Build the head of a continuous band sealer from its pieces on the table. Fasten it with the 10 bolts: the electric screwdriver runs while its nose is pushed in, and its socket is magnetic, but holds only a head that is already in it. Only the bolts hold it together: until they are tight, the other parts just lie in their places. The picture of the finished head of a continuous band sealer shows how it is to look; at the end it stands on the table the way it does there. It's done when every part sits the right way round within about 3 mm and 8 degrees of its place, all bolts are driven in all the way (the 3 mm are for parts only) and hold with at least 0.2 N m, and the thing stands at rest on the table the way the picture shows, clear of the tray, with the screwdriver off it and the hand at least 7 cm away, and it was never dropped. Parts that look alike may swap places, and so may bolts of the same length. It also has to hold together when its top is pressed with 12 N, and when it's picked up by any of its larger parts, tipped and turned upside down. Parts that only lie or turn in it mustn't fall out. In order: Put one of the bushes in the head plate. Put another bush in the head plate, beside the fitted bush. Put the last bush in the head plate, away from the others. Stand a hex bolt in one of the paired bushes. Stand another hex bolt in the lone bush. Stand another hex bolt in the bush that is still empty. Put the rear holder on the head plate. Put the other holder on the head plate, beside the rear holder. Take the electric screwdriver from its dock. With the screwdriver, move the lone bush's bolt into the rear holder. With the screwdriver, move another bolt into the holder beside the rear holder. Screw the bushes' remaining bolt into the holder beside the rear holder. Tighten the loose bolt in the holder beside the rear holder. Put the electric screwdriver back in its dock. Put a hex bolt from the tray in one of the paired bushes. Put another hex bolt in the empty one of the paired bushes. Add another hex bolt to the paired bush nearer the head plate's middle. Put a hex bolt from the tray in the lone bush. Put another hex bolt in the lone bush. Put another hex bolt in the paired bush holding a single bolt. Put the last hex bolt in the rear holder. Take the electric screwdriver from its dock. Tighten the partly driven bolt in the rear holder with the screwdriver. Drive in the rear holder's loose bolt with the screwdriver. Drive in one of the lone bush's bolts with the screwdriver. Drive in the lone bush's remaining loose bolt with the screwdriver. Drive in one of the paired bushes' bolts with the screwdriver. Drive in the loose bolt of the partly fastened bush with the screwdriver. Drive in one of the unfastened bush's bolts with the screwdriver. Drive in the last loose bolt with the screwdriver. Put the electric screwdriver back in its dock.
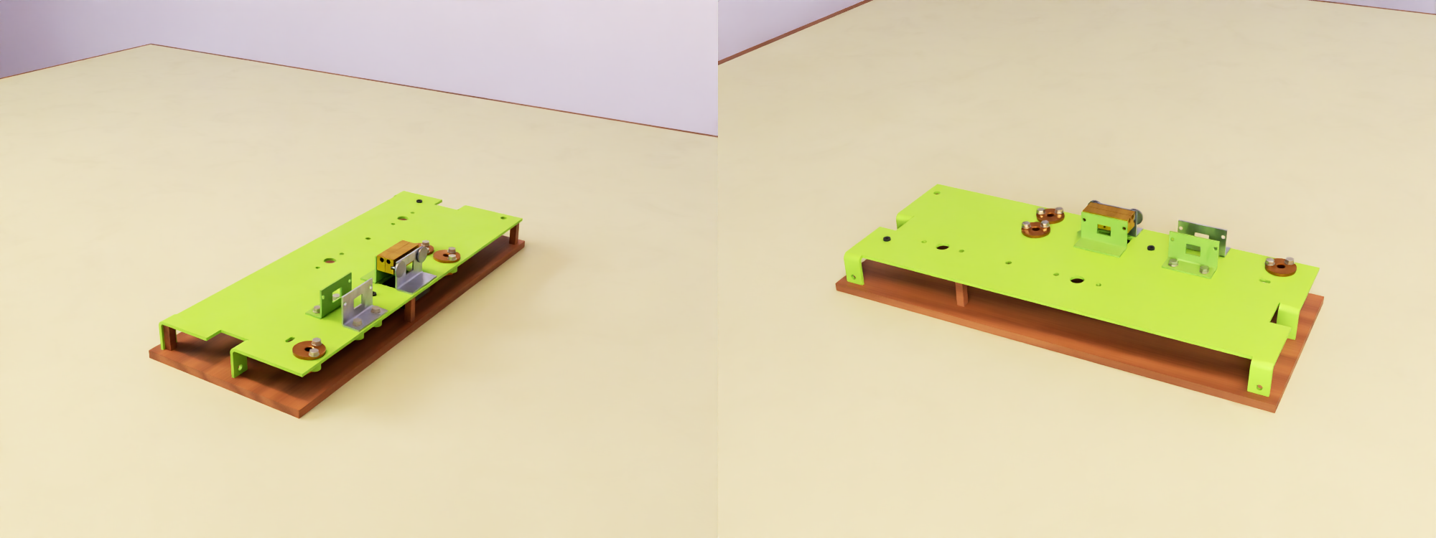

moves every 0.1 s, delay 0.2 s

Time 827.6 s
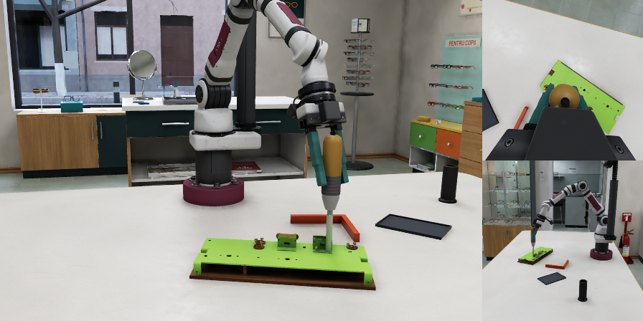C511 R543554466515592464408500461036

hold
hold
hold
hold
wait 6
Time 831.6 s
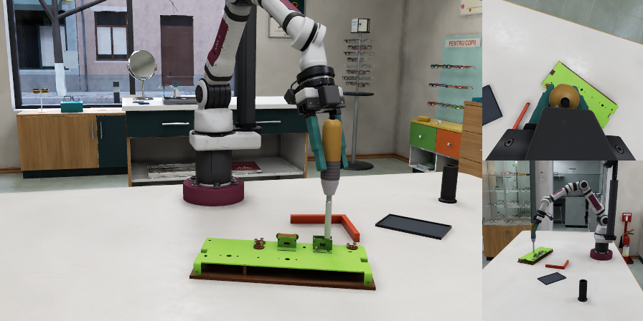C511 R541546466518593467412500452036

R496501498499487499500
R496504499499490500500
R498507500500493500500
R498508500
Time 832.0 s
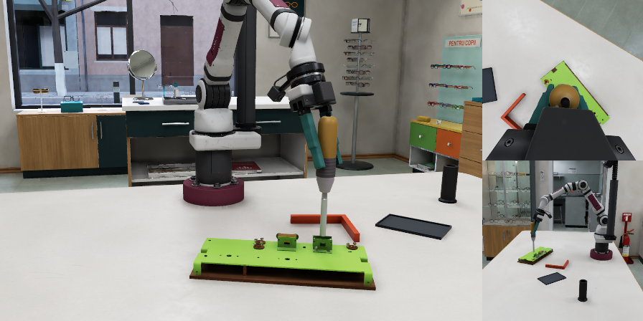C511 R540546465525592471423500436036

R499507499500499500500
R499506500500499500500
R500504500
R500502500
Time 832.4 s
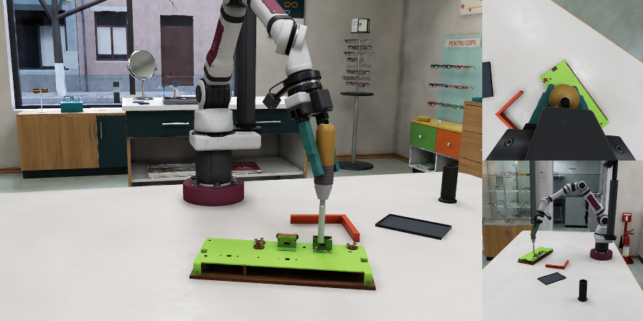C511 R540549465526593472426500432036

R500501500
R499501500
hold
hold
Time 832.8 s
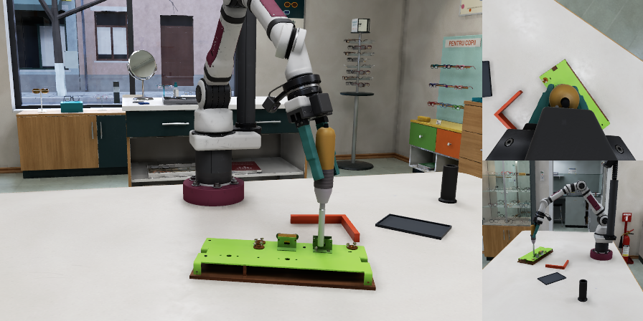C511 R539551465526593472426500432036

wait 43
R499499501
R497499503
R496499504
R497500504
R498501503
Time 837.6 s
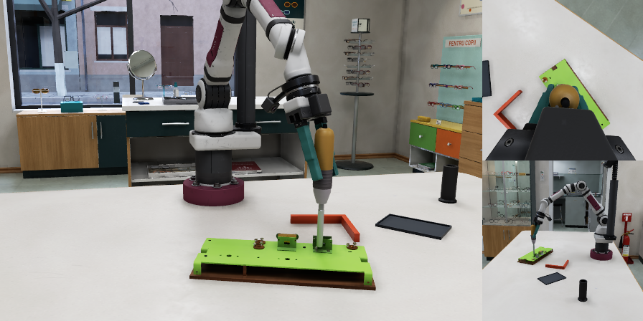C511 R539551465526592472426500432036

R499502502
R499502501
R500502500
R500502499
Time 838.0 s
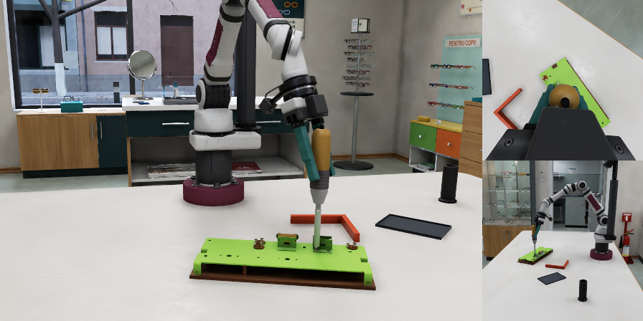C511 R538552466526593472426500432036

R500502499
R500503499
R500503500
R501503500
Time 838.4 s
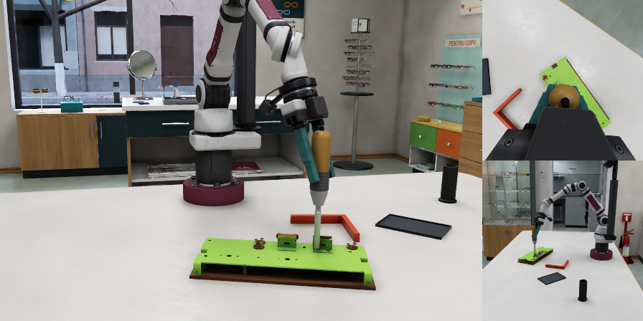C511 R538552466526593473426501432035

hold
R501503500
R500504501
hold
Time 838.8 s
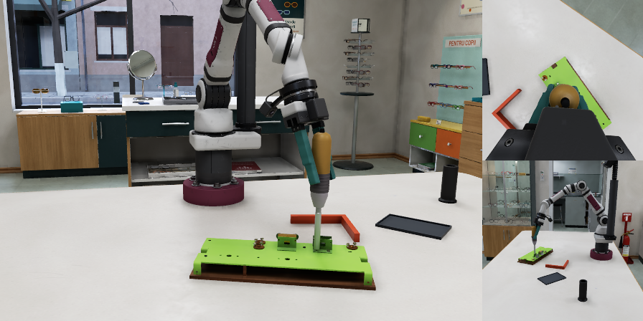C511 R538553466526593472426500432036

hold
hold
R500504501
hold
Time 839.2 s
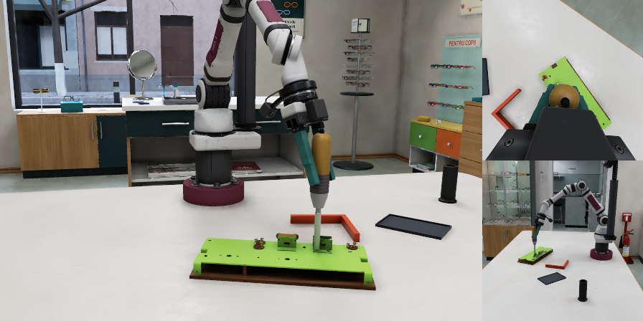C511 R538553466526592472426500432036

hold
hold
hold
hold
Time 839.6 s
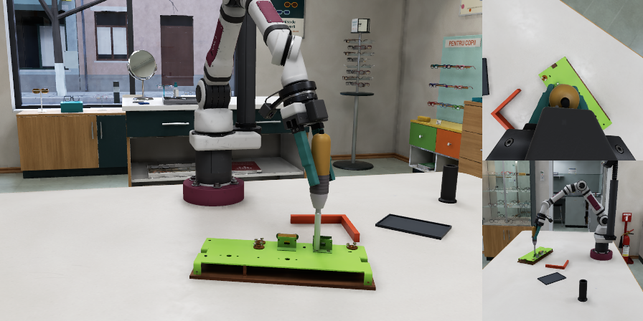C511 R538553466526592472426500432036

hold
hold
hold
R500504500
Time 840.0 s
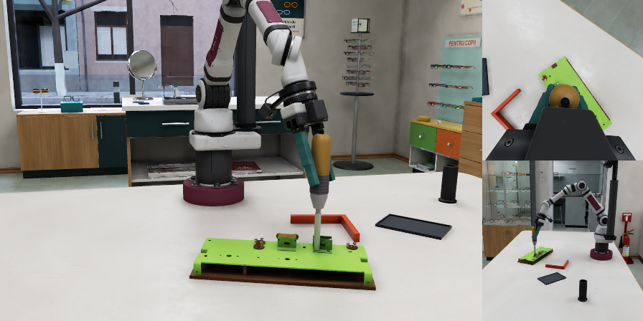C511 R538554466526592472426500432036

hold
hold
R500504501
hold
